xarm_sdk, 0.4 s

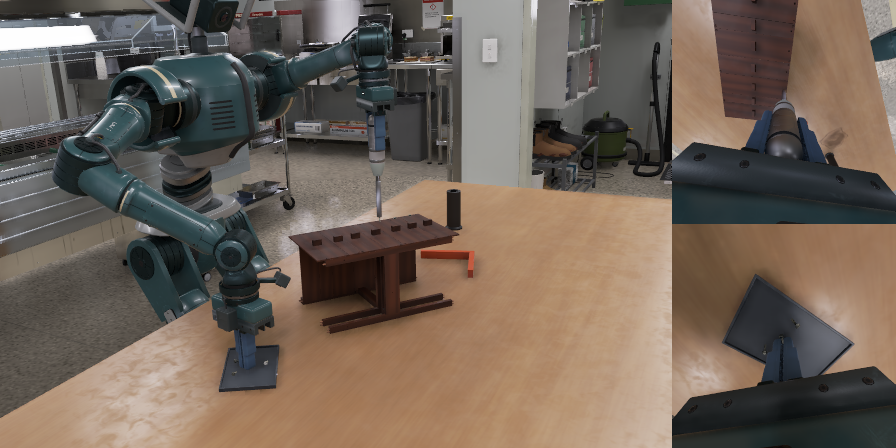R 430 -421 15, 0 0 -100, 98 -19 0, 2. L 481 11 330, 1 0 -100, -72 70 -1, 34. Base. Camera 1140 -1267 595, -49 82 -29, 86 50 -5
right.set_servo_cartesian([429.8, -421.2, 15.0, 179.9, 0.1, 79.0])
right.set_gripper_position(14)
left.set_servo_cartesian([481.3, 11.3, 330.0, -179.6, 0.4, -134.1])
left.set_gripper_position(261)
base.move(0.0, 0.0, 0.0)

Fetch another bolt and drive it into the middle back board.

right.set_servo_cartesian([429.9, -421.3, 14.9, 179.9, 0.1, 79.0])
right.set_gripper_position(0)
left.set_servo_cartesian([481.5, 11.4, 332.5, -179.6, 0.3, -134.1])
left.set_gripper_position(0)
base.move(0.0, 0.2, 0.0)
